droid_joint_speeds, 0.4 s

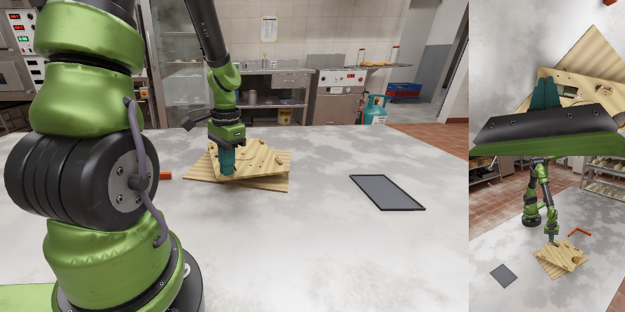R joints 18 19 -3 125 -9 42 24, 312 -116 49, 0 1 -100, 84 54 0, 5. Camera -174 -122 314, 90 -2 -43, -3 -100 -1

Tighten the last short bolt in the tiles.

[-0.13, 0.01, -0.13, 0.00, 0.07, -0.01, 0.53, 0.94]
